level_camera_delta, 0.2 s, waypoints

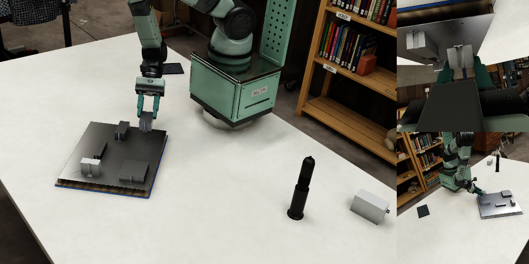R -113 825 1282, -4 67 -74, 100 1 -5, 40. Camera 1687, 4 57 82, 100 -7 0

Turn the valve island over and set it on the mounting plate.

R509522493489507500490
